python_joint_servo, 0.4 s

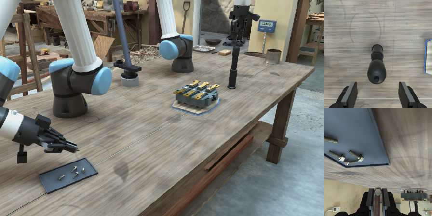R joints -72 16 121 92 55 29, 415 -641 74, 37 72 -59, -90 44 -2, 11. L joints -7 -13 112 99 90 -7, 464 331 278, 0 0 -100, 0 -100 0, 56. Camera 1072 -979 520, -59 69 -42, 76 65 1
right.servo_j([-1.257, 0.282, 2.105, 1.609, 0.959, 0.508])
right.gripper.move(0.011)
left.servo_j([-0.114, -0.230, 1.952, 1.723, 1.573, -0.114])
left.gripper.move(0.056)

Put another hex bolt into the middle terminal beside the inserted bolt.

right.servo_j([-1.041, 0.099, 2.145, 1.572, 1.111, 0.483])
right.gripper.move(0.008)
left.servo_j([-0.116, -0.231, 1.953, 1.723, 1.571, -0.115])
